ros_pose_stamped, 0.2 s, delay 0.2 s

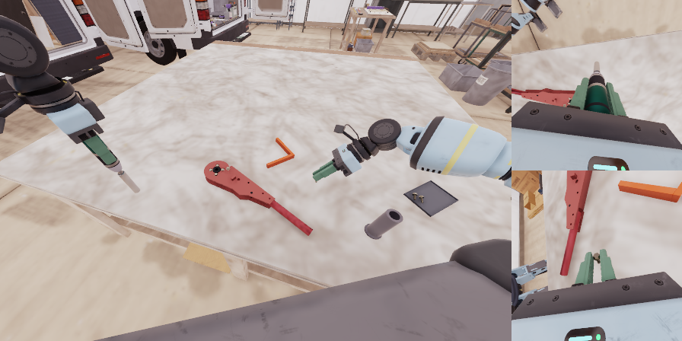R 513 -274 87, 5 70 -72, 84 -42 -35, 13. L 541 279 247, 0 0 -100, 74 68 0, 30. Base. Head -10 49. Camera 201 -14 519, 64 -11 -76, -17 -98 0
right_pose: {position: {x: 0.5132, y: -0.2738, z: 0.0868}, orientation: {x: -0.818, y: -0.434, z: -0.198, w: 0.321}}
right_gripper: {position: 0.0134}
left_pose: {position: {x: 0.5412, y: 0.2785, z: 0.2474}, orientation: {x: -0.403, y: -0.915, z: -0.001, w: 0.002}}
left_gripper: {position: 0.0302}
base: {forward: 0.0000, left: 0.0000, turn_left: 0.000}
head: {pan: -0.176, tilt: 0.857}

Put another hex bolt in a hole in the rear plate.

right_pose: {position: {x: 0.5343, y: -0.1842, z: 0.0871}, orientation: {x: -0.750, y: -0.484, z: -0.290, w: 0.345}}
right_gripper: {position: 0.0004}
left_pose: {position: {x: 0.5411, y: 0.2786, z: 0.2482}, orientation: {x: -0.403, y: -0.915, z: 0.000, w: 0.002}}
left_gripper: {position: 0.0000}
base: {forward: 0.0001, left: 0.0001, turn_left: 0.000}
